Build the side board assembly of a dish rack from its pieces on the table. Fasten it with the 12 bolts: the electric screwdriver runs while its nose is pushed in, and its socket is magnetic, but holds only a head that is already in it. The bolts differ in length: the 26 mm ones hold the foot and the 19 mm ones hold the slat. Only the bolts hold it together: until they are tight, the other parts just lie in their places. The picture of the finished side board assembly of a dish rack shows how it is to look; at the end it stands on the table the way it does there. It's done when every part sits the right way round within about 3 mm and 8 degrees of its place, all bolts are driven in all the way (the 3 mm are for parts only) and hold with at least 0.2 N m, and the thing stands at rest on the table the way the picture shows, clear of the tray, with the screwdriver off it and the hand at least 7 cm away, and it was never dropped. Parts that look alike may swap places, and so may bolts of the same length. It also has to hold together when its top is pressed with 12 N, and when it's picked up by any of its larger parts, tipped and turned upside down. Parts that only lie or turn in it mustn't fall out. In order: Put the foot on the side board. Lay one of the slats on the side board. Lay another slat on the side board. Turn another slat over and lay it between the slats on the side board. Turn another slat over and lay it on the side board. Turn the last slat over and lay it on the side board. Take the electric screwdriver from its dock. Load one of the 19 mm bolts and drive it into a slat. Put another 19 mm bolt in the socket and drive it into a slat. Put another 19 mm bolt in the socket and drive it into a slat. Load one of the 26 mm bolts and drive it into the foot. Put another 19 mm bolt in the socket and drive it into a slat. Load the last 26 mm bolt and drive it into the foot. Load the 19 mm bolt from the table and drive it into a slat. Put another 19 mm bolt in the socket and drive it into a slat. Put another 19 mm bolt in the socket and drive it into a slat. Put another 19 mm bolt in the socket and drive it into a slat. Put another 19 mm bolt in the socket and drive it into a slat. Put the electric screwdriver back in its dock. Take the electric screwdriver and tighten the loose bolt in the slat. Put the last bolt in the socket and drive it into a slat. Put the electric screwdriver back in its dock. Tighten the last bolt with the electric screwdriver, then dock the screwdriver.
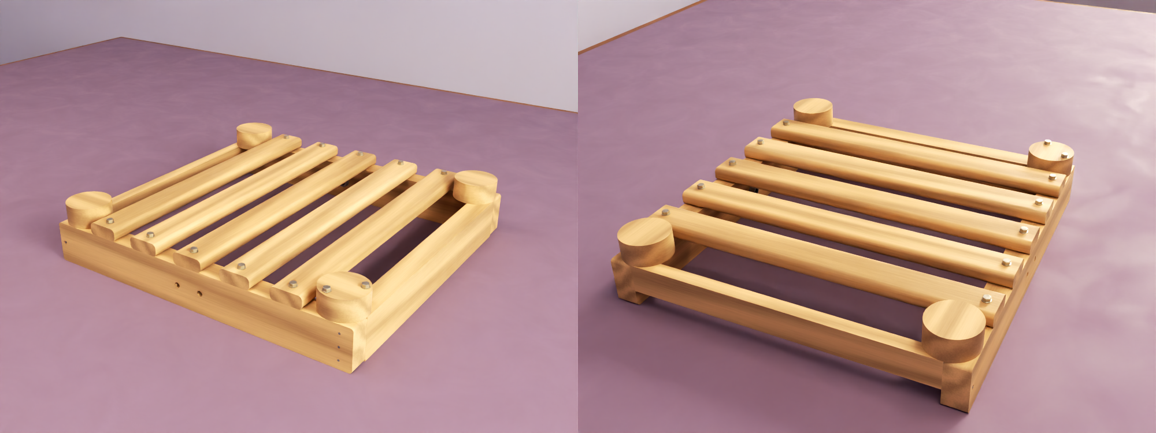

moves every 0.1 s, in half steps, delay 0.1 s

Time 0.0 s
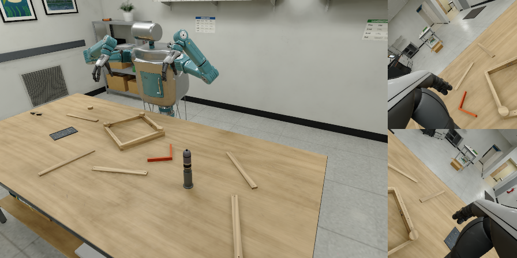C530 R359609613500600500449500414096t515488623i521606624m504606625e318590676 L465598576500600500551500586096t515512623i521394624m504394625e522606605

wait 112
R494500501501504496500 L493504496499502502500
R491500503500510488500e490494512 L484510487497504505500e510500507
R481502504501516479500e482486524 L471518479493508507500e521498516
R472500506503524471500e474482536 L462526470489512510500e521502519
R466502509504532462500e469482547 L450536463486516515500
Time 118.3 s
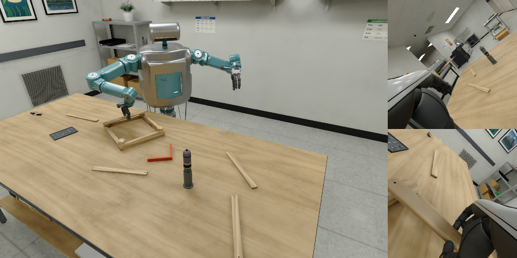C530 R386676601501600500443500582013t517528606i517566607m506545562e342614612 L564627603501591458500542591096t515512623i521394624m504394625e576625709

hold
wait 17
R501502498498500503500
R502508497496500507500e507496493
R502514497496500507500
R499520497
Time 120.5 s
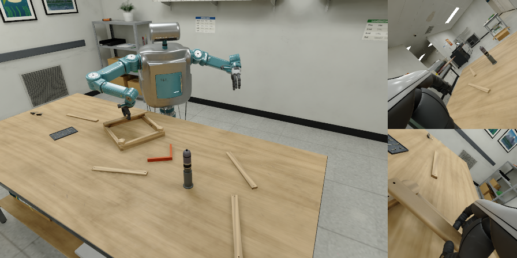C530 R386677601498600498443500582013t517528606i517566607m506545562e343614611 L564627603501591458500542591096t515512623i521394624m504394625e576625709

R498524499e505500496
R500524500
R502518501
R501512503
R500508500
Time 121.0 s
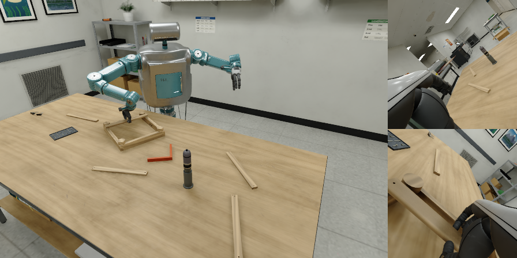C530 R386682601497600498443500582013t517528606i517566607m506545562e344615610 L564627603501591458500542591096t515512623i521394624m504394625e576625709

R500506500
R500504500
R500502500
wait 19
Rt501505499i501495498
Rt500501500i500498500
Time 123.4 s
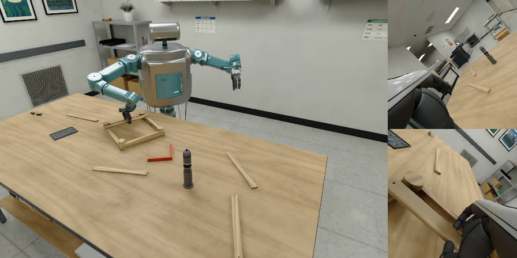C530 R386684600497600498443500582013t517528606i517566607m506545562e344616610 L564627603501591458500542591096t515512623i521394624m504394625e576625709

R500500500t500499500i500501500
Rt500499500
Rt500498500i500502500
R500498500t500497500i500502500
R500496500t499493500i499506500m500499502
R499490502t499493500i499507500m500499506
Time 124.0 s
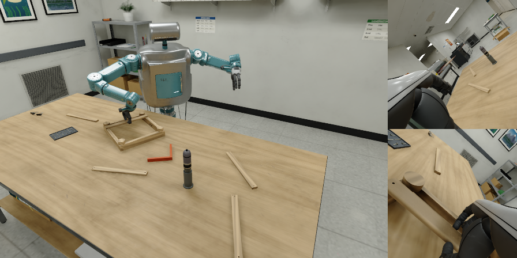C530 R386683601497600498443500582017t517525607i517569608m506545562e344615610 L564627603501591458500542591096t515512623i521394624m504394625e576625709

R499482502i499505500m500500507
R500472500m500500506
R496466502t500499500i500502500m500500506
R486464510i500501500
R474466519
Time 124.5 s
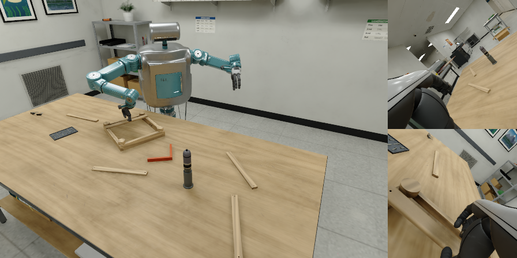C530 R385678601497600497443500582027t516518607i516576608m506544571e343613611 L564627603501591458500542591096t515512623i521394624m504394625e576625709

R464472529
R458480535
R465488527
R476494518
R489498510
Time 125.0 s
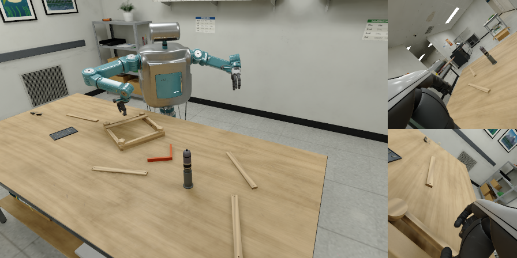C530 R377671608497600497443501582028t516517607i516576608m506544574e334609619 L564627603501591458500542591096t515512623i521394624m504394625e576625709

hold
R500500500
hold
hold
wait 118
R504500498500506500500
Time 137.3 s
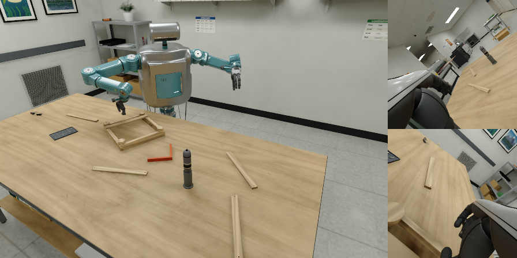C530 R375671609497600498443500582028t516517607i516576608m506544574e333609620 L564627603501591458500542591096t515512623i521394624m504394625e576625709

R509498494500514500500i500501500
R516498487498528499500
R523498484498540499500t500499500
R529498481498550499500
R532498480498556499500
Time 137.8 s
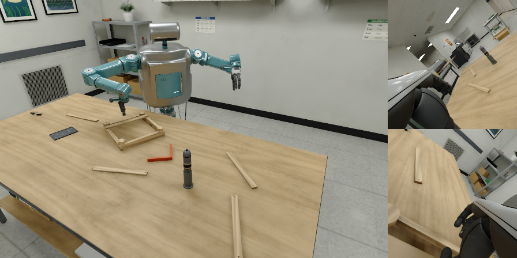C530 R379670606496600498463501593029t516517607i516577608m506544574e334609619 L564627603501591458500542591096t515512623i521394624m504394625e576625709

R533498479499558497500
R534498477499558497500e502494497
R536496478497560498500
R536496478497560498500
R533498479499558497500
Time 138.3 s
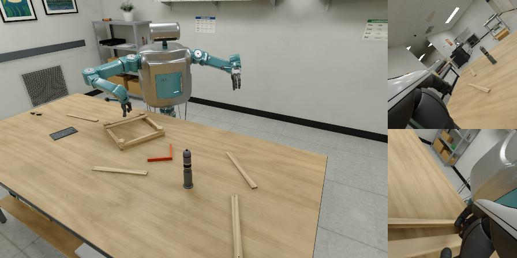C530 R389670600497600498517503598029t516517607i516577608m506544574e335609617 L564627603501591458500542591096t515512623i521394624m504394625e576625709

R533498479499558497500
R534498477498560499500
R533498476497560498500
R533498476498560496500
R534498477498560496500
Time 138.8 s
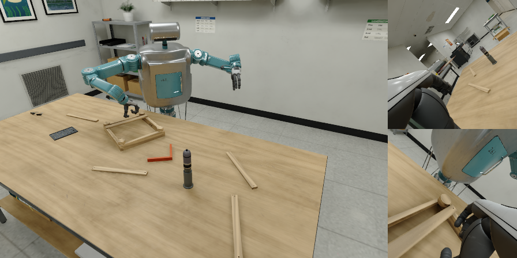C530 R398669594497600498566503575029t516517607i516577608m506544574e334609619 L564627603501591458500542591096t515512623i521394624m504394625e576625709

R536500478498558499500
R535500480498558499500
R533502479499560497500
R533502479499560497500e492490509
R534502477498560499500
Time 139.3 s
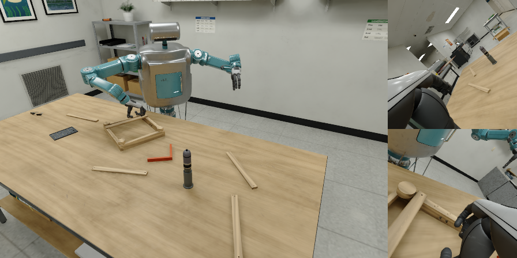C530 R407669588498600499596503529029t516516607i516577608m506544574e332608622 L564627603501591458500542591096t515512623i521394624m504394625e576625709

R534500477497560498500
R535502480498558496500
R532504480499558497500
R533504479498560499500
R535502475498560499500
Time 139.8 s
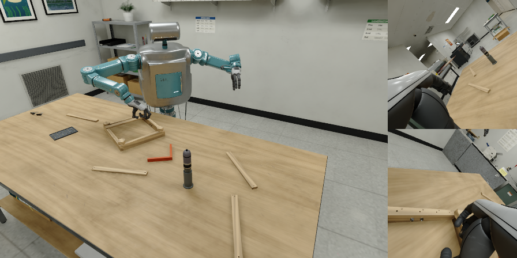C530 R416670582498600499597502475029t516516607i516577608m506544574e332608622 L564627603501591458500542591096t515512623i521394624m504394625e576625709

R537502476499560497500
R535504475499562497500
R536506478498562499500
R534506477498560499500e544520462
R534504477498560499500
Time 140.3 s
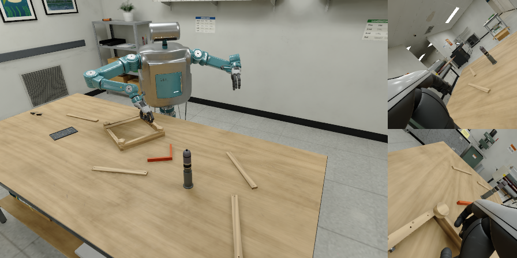C530 R426671576499600499569500428029t516516607i516577608m506544574e338612615 L564627603501591458500542591096t515512623i521394624m504394625e576625709

R534506477500560500500
R535506480500562500500
R536506478498562499500
R536508478498560499500
R535508480500560500500e584522467
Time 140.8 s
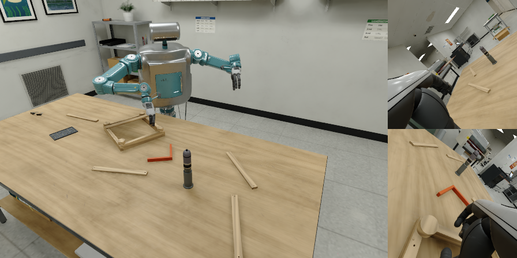C530 R435673570500600499521499402029t516516607i516577608m506544574e354619604 L564627603501591458500542591096t515512623i521394624m504394625e576625709

R535508480500560500500
R533506479500560500500
R534508481500558500500
R534508481499558502500
R535508480497560501500e591512493
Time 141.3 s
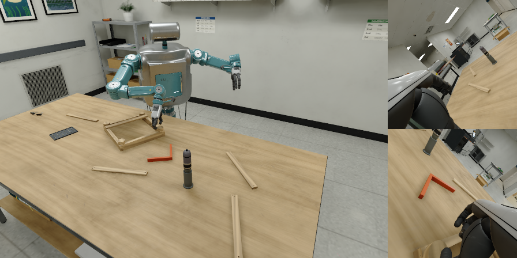C530 R444675565500600500466500406029t516516607i516577608m506544574e377625598 L564627603501591458500542591096t515512623i521394624m504394625e576625709

R533508479498560499500
R533508479500558500500e590496501
R533508479500558500500e590478501
R530506479500552500500e583466502
R525508480500544500500e572470504
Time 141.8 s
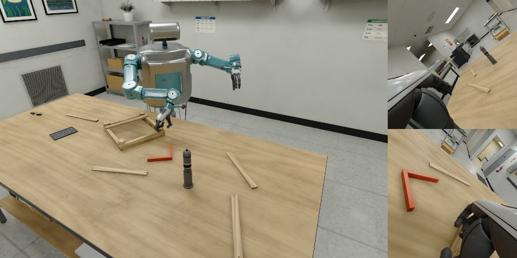C530 R453677559500600500422500437029t516516607i516577608m506544574e401625597 L564627603501591458500542591096t515512623i521394624m504394625e576625709

R517504485498532499500
R510502492498520499500
R504502498500510500500
hold
hold
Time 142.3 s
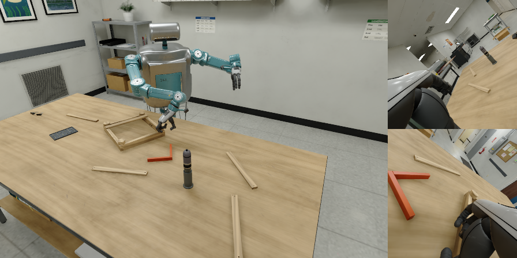C530 R456678556500600500410500456029t516516607i516577608m506544574e413621599 L564627603501591458500542591096t515512623i521394624m504394625e576625709

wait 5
B501501500
B503503499
B508508498
B514514496
B519519495
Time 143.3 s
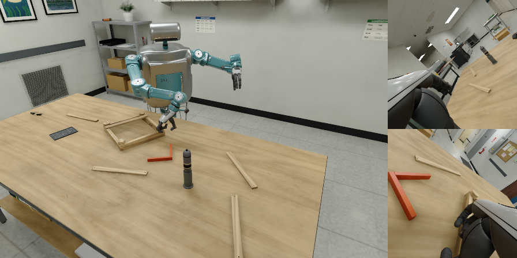C530 R457678555501600500410500456029t516516607i516577608m506544574e415622598 L565627602501591458500542591096t515512623i521394624m504394625e578625708

B524524494
B529528493
B533532491
B536536490
B540539490
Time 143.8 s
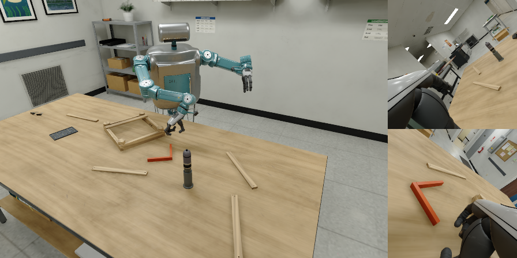C530 R471678546500600500409500458029t516516607i516577608m506544574e430622590 L580627589500591458503542591096t515512623i521394624m504394625e596625695

B543542489
B545544488
B547546487
B548547487
B549548487
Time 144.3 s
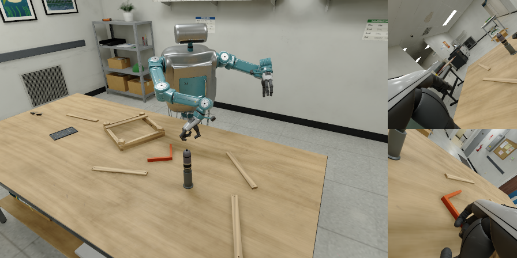C530 R495678530500600500407500462029t516516607i516577608m506544574e455622575 L606627568498591458507542590096t515512623i521394624m504394625e626625673

B550548487
B550548487
B549547488
B547546488
B545544488
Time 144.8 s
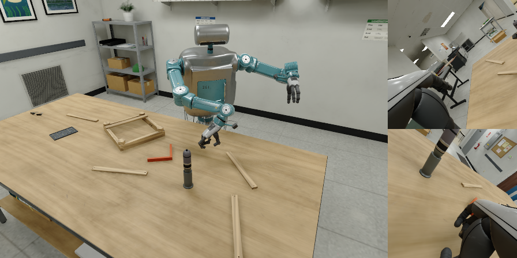C530 R520678510500600500406500467029t516516607i516577608m506544574e483622557 L633627542495591458511542590096t515512623i521394624m504394625e658625646

B542542489
B539539490
B536535490
B532531491
B528527493
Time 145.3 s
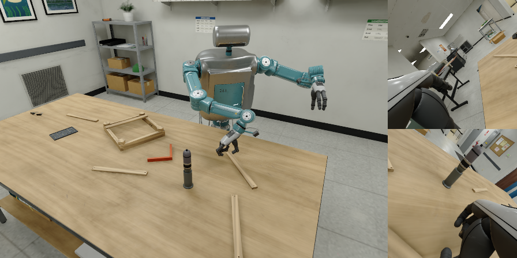C530 R541678492500600500404500471029t516516607i516577608m506544574e506622541 L655627520494591458515542589096t515512623i521394624m504394625e684625623

B523523494
B518518495
B513513496
B508508498
B503504499
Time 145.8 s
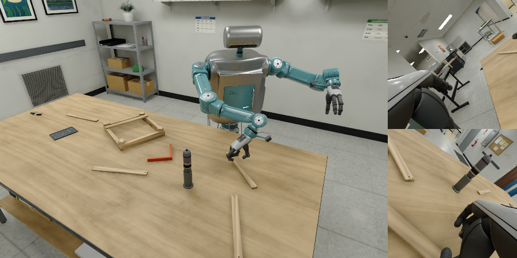C530 R551678482500600500404500473029t516516607i516577608m506544574e517622532 L666627508493591458517542589096t515512623i521394624m504394625e697625610

hold
hold
hold
hold
hold
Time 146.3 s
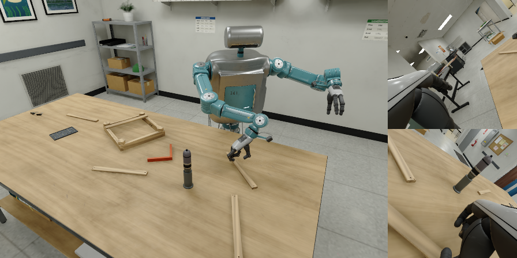C530 R552678482500600500404500473029t516516607i516577608m506544574e518622532 L666627507493591458517542589096t515512623i521394624m504394625e698625609

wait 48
R502504501
R503512502
R508526503500498500500
R510540507
R510546507
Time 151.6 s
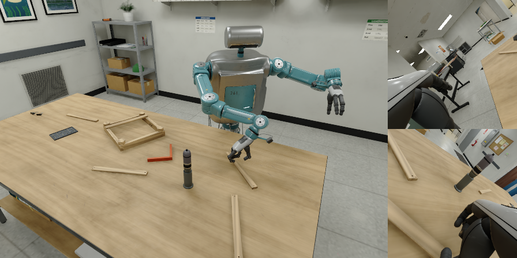C530 R553681482500600500404500473029t516516607i516577608m506544574e519623532 L666627507493591458517542589096t515512623i521394624m504394625e698625609

R507538504
R504524501
R500512500
R500504500499498502500
hold
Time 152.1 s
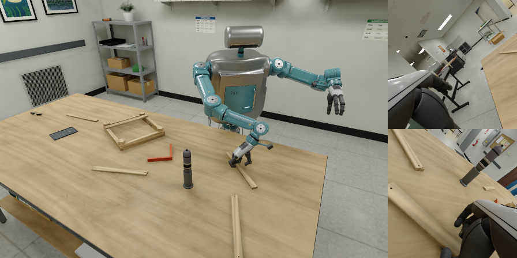C530 R554689483500600500404500472029t516516607i516577608m506544574e522627534 L666627507493591458517542589096t515512623i521394624m504394625e698625609

R500500500500500500500
hold
hold
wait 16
Rt500502500i500498500
R502504501
